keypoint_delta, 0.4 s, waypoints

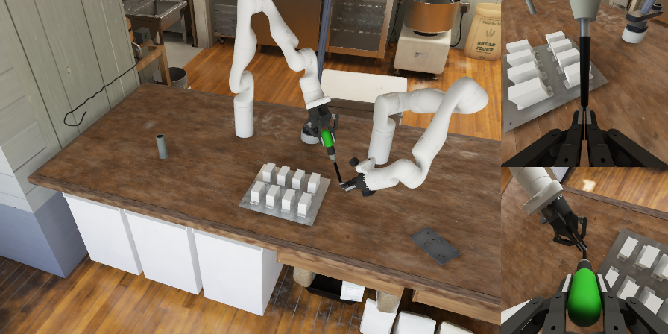R 265 920 1318, 31 87 -39, -95 27 -16, 34. L 339 1077 1226, -47 66 59, 78 0 63, 2. Camera 1190, -2 62 78, 100 3 0

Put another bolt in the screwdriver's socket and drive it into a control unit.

R500498498490499489511504515 L500500500496499498503499504
